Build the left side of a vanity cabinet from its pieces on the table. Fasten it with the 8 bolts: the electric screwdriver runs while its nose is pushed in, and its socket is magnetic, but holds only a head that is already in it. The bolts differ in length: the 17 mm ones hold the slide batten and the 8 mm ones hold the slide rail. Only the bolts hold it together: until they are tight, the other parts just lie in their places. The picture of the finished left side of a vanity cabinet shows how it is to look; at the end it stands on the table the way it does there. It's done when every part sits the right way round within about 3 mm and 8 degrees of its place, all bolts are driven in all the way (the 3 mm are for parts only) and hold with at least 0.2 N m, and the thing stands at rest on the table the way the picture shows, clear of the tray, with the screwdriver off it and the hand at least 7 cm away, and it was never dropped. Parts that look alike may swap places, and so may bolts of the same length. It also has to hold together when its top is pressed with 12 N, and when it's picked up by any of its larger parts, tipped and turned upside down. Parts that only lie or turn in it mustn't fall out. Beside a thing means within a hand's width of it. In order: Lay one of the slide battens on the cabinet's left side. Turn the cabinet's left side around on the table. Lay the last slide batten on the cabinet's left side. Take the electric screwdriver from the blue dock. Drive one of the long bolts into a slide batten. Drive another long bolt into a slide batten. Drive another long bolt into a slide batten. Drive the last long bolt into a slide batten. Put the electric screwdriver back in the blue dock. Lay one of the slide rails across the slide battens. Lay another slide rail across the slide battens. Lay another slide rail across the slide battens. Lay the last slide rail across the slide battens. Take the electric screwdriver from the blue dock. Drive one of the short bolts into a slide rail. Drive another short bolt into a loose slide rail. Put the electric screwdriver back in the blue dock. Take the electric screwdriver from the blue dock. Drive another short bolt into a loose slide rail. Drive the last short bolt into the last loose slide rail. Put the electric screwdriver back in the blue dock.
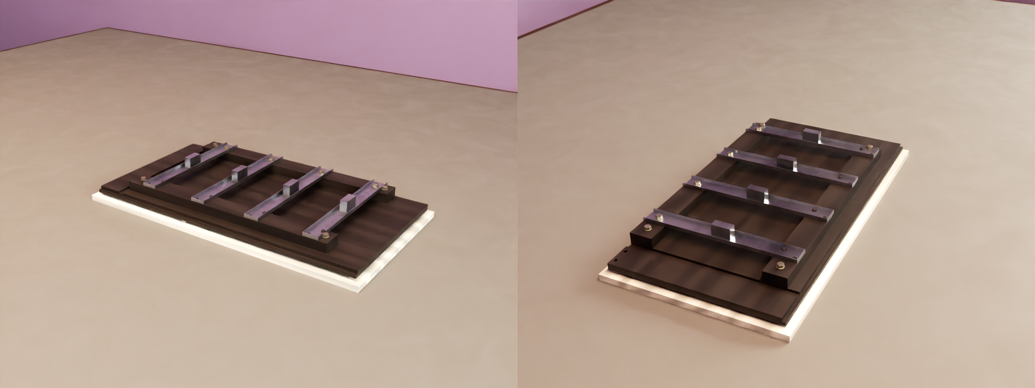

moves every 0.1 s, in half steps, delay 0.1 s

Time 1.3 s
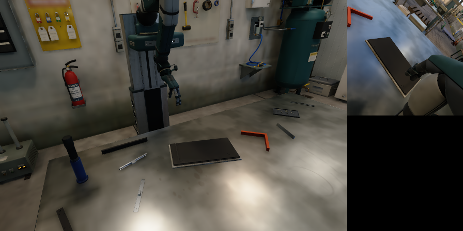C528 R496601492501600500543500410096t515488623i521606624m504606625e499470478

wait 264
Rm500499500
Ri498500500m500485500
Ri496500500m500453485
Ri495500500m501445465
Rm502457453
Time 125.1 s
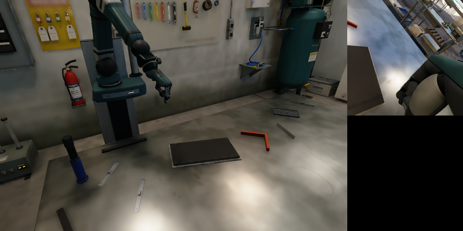C528 R489579440500600500570500429000t521544580i517548625m506544574e415475508

R478500479500506500500 B500500528
R477500478501506501500 B500500521
R477498478500506500500 B500500514
R478498477500506500500 B500500507
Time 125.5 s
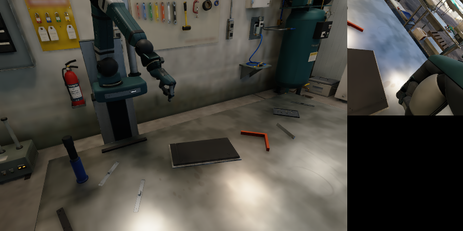C528 R491579442500600500571500430000t521544580i517548625m506544574e416475509

R478500477500506500500
R481500480500506500500
R485500487
R489500491500502500500
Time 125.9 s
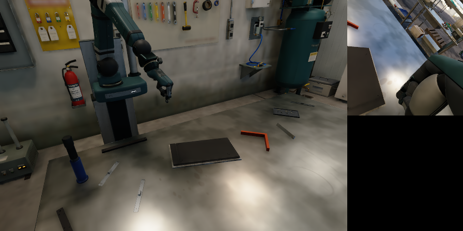C528 R488579439500600500569500428000t521544580i517548625m506544574e416475508

hold
R499500499500500500500
hold
hold
hold
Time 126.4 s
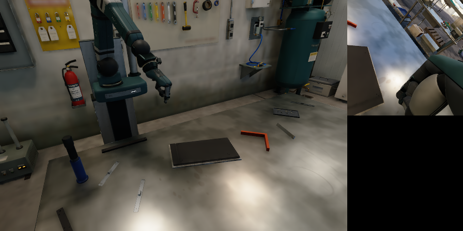C528 R487579438500600500569500427000t521544580i517548625m506544574e416475508

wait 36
R506504497
R524518488499498499500
R545534478499496499500
R563550471499494499500
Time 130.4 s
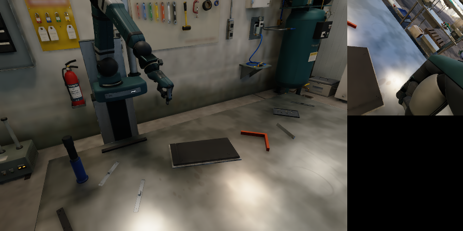C528 R494584435500600500570499429000t521544580i517548625m506544574e420476504

R572558469497494497500
R579562465496494496500
R583564463496494496500
R586568466496494496500
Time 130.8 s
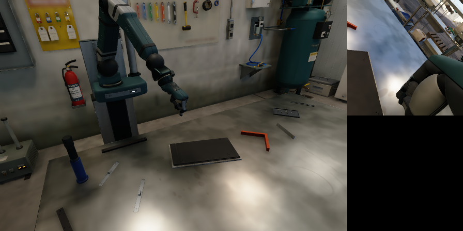C528 R508595428502600498573497431000t521544580i517548625m506544574e435485492

R585568470495494494500
R583564475495494494500
R582560476496494496500
R584560479496494496500
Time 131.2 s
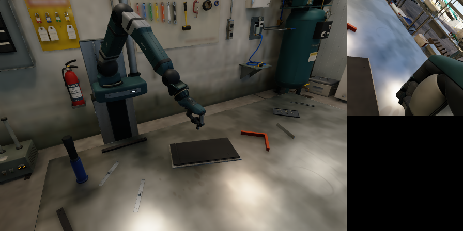C528 R528610421505600496576494436000t521544580i517548625m506544574e449499483

R587562479496494496500
R587562479495494494500
R587560482495494494500
R588558486497494494500
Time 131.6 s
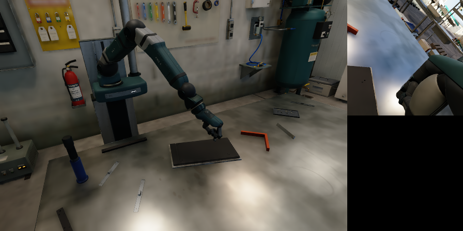C528 R543621417507600494579490439000t521544580i517548625m506544574e461516477

R589558490497494494500
R588556489497494494500
R577554489496494496500
R551548490496496496500
